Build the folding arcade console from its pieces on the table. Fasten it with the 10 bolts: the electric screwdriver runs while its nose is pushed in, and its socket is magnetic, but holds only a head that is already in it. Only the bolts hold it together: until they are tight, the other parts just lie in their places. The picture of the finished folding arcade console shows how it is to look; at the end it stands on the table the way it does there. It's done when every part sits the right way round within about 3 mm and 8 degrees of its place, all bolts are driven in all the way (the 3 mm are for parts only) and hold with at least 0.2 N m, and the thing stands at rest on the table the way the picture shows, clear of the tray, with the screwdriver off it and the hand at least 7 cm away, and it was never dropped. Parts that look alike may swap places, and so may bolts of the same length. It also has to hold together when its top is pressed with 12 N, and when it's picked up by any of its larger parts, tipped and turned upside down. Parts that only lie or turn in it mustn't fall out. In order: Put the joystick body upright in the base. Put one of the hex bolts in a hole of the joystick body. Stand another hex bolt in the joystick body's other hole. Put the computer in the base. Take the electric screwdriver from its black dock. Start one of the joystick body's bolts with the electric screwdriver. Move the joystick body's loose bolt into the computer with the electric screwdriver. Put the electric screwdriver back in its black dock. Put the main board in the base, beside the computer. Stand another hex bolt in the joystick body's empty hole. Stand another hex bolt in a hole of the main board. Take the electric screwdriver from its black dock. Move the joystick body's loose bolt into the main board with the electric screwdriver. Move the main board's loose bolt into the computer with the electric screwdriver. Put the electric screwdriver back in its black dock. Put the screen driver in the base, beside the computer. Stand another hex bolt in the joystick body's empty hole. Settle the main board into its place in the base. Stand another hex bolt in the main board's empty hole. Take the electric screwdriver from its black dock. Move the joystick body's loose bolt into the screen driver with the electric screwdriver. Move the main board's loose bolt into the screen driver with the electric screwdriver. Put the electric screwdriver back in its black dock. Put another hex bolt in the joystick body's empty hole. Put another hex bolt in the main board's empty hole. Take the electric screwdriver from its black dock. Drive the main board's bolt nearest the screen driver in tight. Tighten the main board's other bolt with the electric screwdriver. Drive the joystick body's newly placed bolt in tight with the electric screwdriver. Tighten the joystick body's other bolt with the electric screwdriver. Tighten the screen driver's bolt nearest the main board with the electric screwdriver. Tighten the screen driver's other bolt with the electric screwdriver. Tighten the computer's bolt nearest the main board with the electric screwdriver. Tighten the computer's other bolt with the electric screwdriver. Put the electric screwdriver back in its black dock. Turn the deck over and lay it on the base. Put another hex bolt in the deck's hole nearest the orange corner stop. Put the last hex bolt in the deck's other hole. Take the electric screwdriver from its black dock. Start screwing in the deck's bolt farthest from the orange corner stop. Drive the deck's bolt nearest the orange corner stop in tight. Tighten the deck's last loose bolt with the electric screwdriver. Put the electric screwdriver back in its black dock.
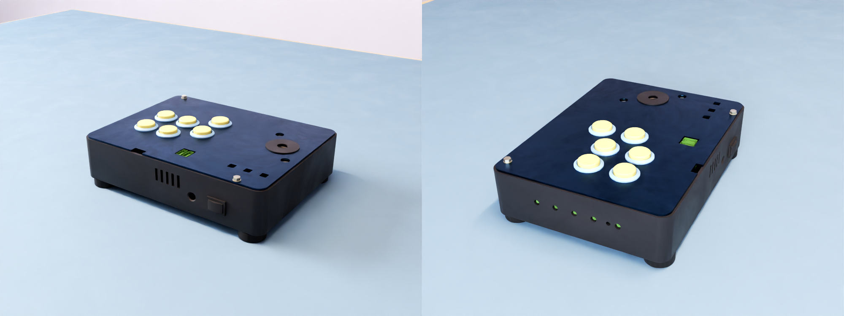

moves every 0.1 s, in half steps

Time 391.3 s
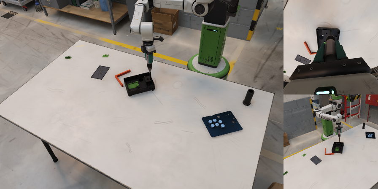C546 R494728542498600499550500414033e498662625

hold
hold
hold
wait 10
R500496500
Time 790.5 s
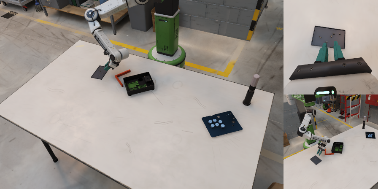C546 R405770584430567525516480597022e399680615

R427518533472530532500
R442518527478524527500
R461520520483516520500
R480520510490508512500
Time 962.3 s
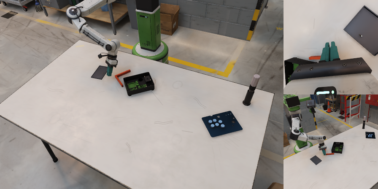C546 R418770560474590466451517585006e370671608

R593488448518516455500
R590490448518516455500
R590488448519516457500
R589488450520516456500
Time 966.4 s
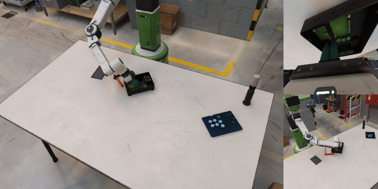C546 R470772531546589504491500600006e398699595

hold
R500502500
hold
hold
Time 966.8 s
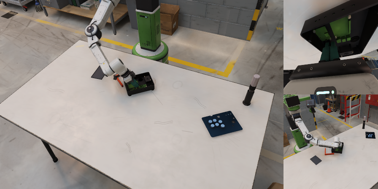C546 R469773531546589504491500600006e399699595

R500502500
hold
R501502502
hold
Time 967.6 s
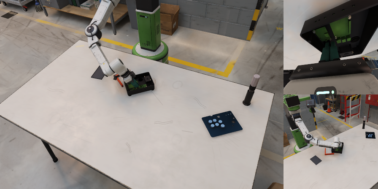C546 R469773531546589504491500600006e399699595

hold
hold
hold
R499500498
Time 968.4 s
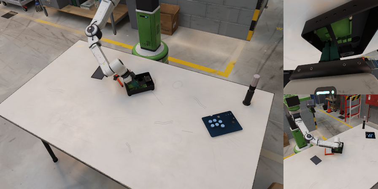C546 R469773531546589504491500600006e399699595

hold
R501498497
R499500498
hold
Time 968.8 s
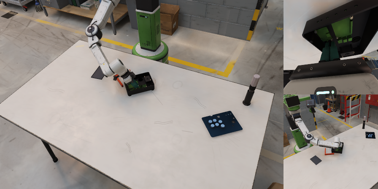C546 R469773530546589504491500600006e400699595

R500502500
hold
hold
hold
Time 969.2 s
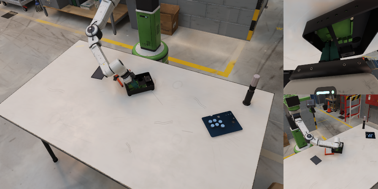C546 R469774530546589504491500600006e400700595

hold
hold
hold
R501500502500500500504
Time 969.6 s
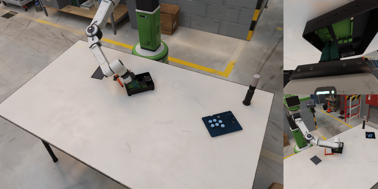C546 R469774530546589504491500600006e400699595

hold
hold
R500498500
hold
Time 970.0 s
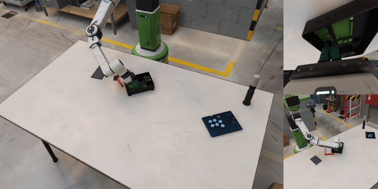C546 R469774530546589504491500600010e400700595

hold
hold
hold
hold
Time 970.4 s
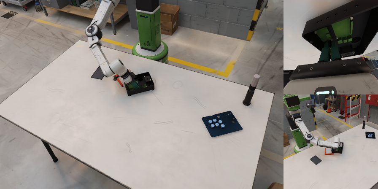C546 R469774530546589504491500600010e400699595

hold
hold
hold
hold
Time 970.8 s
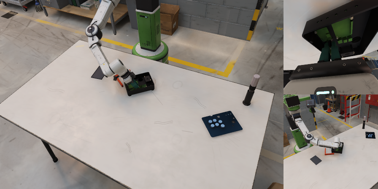C546 R469774530546589504491500600010e400699595

hold
hold
hold
hold
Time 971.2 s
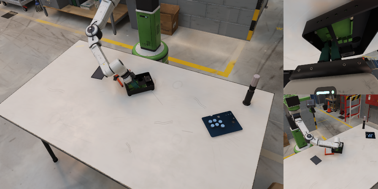C546 R469774530546589504491500600010e400699595

hold
hold
hold
hold
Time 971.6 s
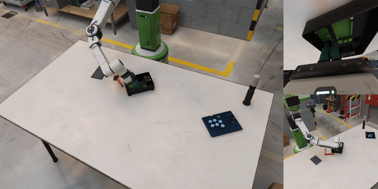C546 R469774530546589504491500600010e400699595

hold
hold
hold
hold
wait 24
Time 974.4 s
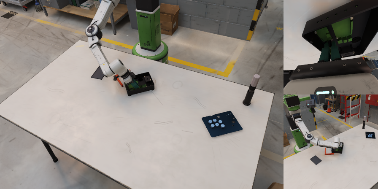C546 R469774530546589504491500600010e400699595

R501492502
R499482503
R498476501
R500474500
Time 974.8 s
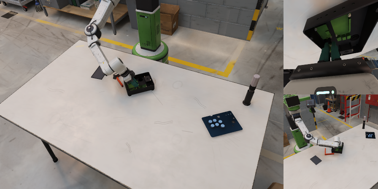C546 R469770530546589504491500600010e398698595

R500472500
R500470500
R500474500
R503480501
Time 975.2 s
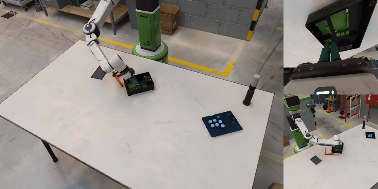C546 R469765530546589504491500600010e396695594

R503488501
hold
hold
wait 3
B500502500
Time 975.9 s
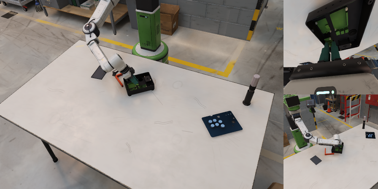C546 R470764530546589504491500600010e396694594

B500506500
B500512500
B500517500
B500522500
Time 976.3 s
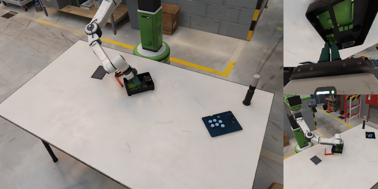C546 R475764527546589504491500600010e401694592

B500527500
B500532501
B501537501
B501541500
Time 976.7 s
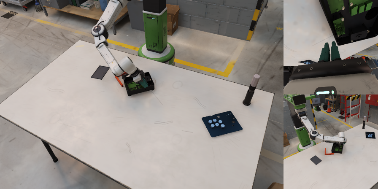C546 R488764520546589504491500600010e413694584

B500545500
R500498500 B500549501
B500552501
B501555500
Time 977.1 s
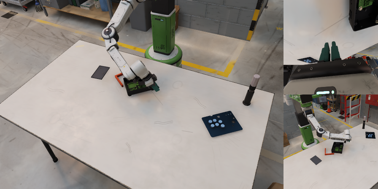C546 R508764509546589504490500600010e432694574

B501557500
B500559501
B500561501
B501562501
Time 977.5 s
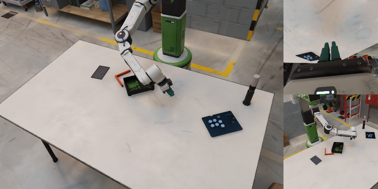C546 R532763496546589504490500600010e455694561

B501562501
B500562500
B500562500
B501562501
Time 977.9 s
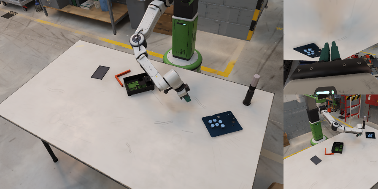C546 R556763482546589505490500600010e479694547

B501560501
B500558501
B500556501
B500553500
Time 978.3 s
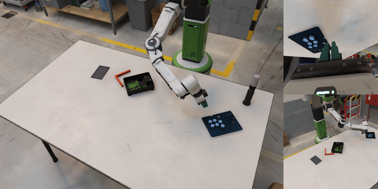C546 R579764469546589505490500599010e503694534

B500550500
B501547501
B501543501
B500538500
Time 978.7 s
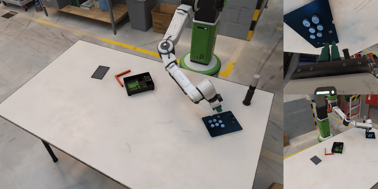C546 R597764459546589505490500599010e521694523

B500534500
B500530501
B500525501
B500519500
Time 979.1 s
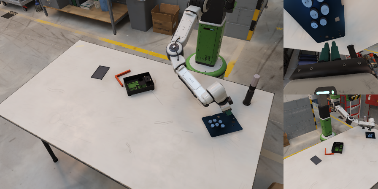C546 R608763454545589505489500599010e533694517

B500514500
B500509500
hold
hold
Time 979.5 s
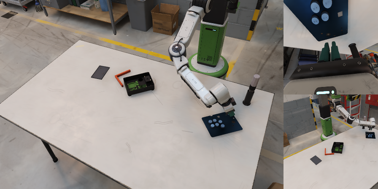C546 R611763452546589505490500599010e537694515

hold
hold
hold
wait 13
R500500500500500500540
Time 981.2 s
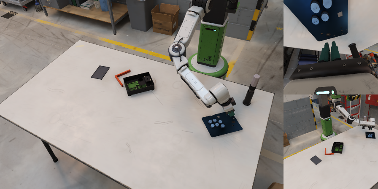C546 R611763452546589505490500599010e537694515

R505492506499498503540
R514482515497496504540
R524468526496492509540
R535458534495490512540
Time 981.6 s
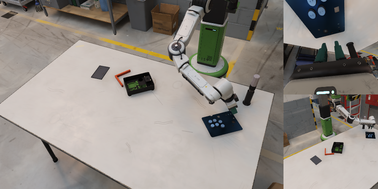C546 R614759456541591504485502599031e536691514

R544446543492486515500
R548438550493484517500
R549432552494484519500
R549430552494484519500
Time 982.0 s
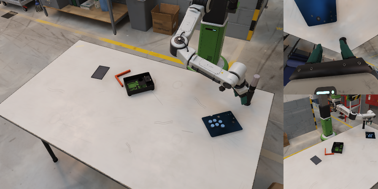C546 R625745466529596503474505596058e538679508

R550430551494482519500
R552432550494482519500
R552434550497482520500
R552434550497482520500
